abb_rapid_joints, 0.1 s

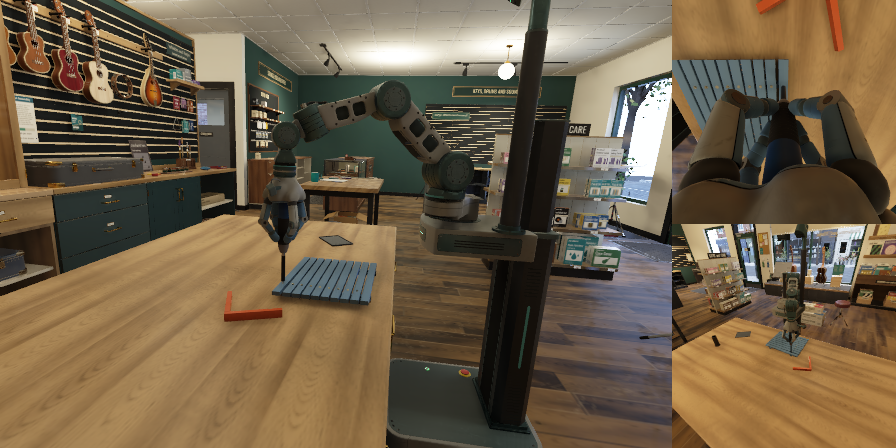R joints -66 43 40 78 1 62 69, 561 331 162, 1 0 -100, 68 -73 1, 24, tips 0 -22 155, 22 0 156, 0 20 155, -22 0 156. Torso joints 593. Base. Camera 289 1224 398, 14 -97 -21, -99 -15 4
MoveAbsJ [-66.1,43.4,39.8,77.6,0.6,61.8,68.8], vmax, fine, tool0;
g_MoveTo 24.0;
Set_thumb [0.0,-22.5,154.9];
Set_index [21.6,0.0,155.6];
Set_middle [0.0,20.5,155.2];
Set_ring [-22.4,0.0,155.7];
Set_torso [592.8];
Set_base [0.0,0.0,0.0];

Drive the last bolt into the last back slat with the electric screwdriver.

MoveAbsJ [-66.1,43.4,39.8,78.0,0.3,62.0,68.9], vmax, fine, tool0;
g_MoveTo 9.2;
Set_thumb [0.0,-7.6,147.2];
Set_index [-4.4,0.0,140.5];
Set_middle [0.0,-3.6,141.2];
Set_ring [4.6,2.0,140.6];
